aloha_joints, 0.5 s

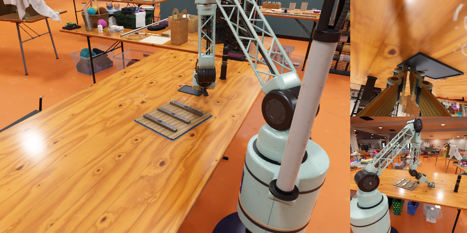R joints 33 45 140 -150 60 3, 559 -513 29, 35 -73 -59, 90 43 0, 6. Torso joints 5. Base. Camera -7 943 728, 39 -77 -50, -89 -46 1
[0.576, 0.789, 2.449, -2.622, 1.041, 0.059, 0.03, 0.005, 0.000, 0.000, 0.000]

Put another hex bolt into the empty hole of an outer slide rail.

[0.577, 0.771, 2.450, -2.618, 1.025, 0.048, 0.00, 0.005, 0.000, 0.000, 0.000]
